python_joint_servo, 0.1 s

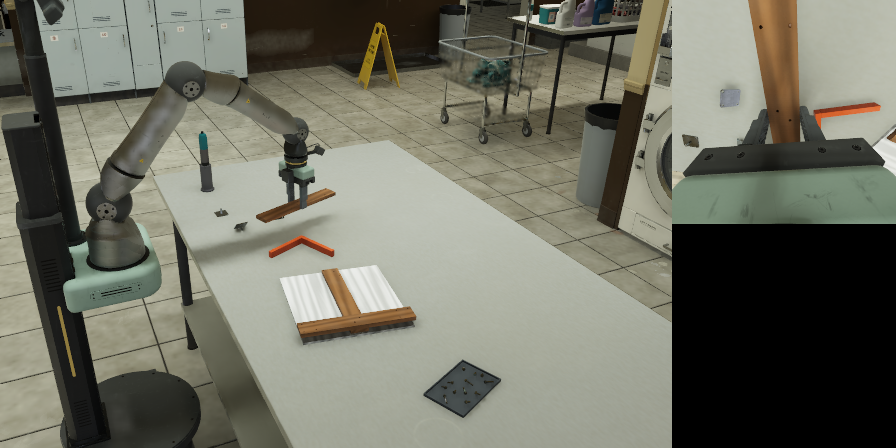R joints 14 31 20 98 -13 53 -9, 569 14 94, 0 0 -100, 35 -94 0, 43. Torso joints 405. Base. Camera -47 -1650 919, 36 81 -45, 91 -41 0
arm.servo_j([0.240, 0.541, 0.355, 1.710, -0.226, 0.933, -0.154])
arm.gripper.move(0.043)
torso.move(0.405)
base.move(0.000, 0.000, 0.000)

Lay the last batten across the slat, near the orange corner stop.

arm.servo_j([0.335, 0.539, 0.347, 1.712, -0.221, 0.931, -0.145])
arm.gripper.move(0.033)
